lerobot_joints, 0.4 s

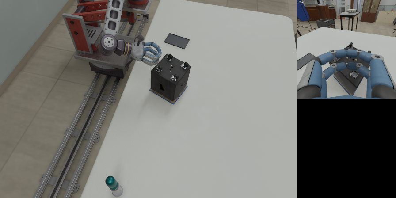R joints 82 64 46 68 95 -25, 626 -672 248, 88 34 -33, 37 -93 2, 0, tips 19 -7 130, 18 6 130, -18 8 131, -18 -9 131. Torso joints 355. Base. Camera 770 -1397 1001, -15 52 -84, 96 27 0
{"j1.pos": 82.2, "j2.pos": 64.3, "j3.pos": 46.1, "j4.pos": 67.7, "j5.pos": 95.2, "j6.pos": -24.9, "grip.pos": 0, "thumb_x.pos": 18.8, "thumb_y.pos": -6.5, "thumb_z.pos": 130.0, "index_x.pos": 18.4, "index_y.pos": 6.2, "index_z.pos": 129.5, "middle_x.pos": -18.4, "middle_y.pos": 8.2, "middle_z.pos": 130.7, "ring_x.pos": -18.4, "ring_y.pos": -8.9, "ring_z.pos": 130.6, "t1.pos": 355.0, "forward.pos": 0.0, "left.pos": 0.0, "turn_left.pos": 0.0}

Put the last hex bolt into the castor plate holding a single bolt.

{"j1.pos": 83.0, "j2.pos": 72.6, "j3.pos": 35.5, "j4.pos": 71.3, "j5.pos": 96.7, "j6.pos": -20.9, "grip.pos": 0, "thumb_x.pos": 18.8, "thumb_y.pos": -5.0, "thumb_z.pos": 129.2, "index_x.pos": 18.4, "index_y.pos": 3.6, "index_z.pos": 127.8, "middle_x.pos": -18.4, "middle_y.pos": 4.2, "middle_z.pos": 128.4, "ring_x.pos": -18.4, "ring_y.pos": -4.8, "ring_z.pos": 128.4, "t1.pos": 355.0, "forward.pos": 0.0, "left.pos": 0.0, "turn_left.pos": 0.0}
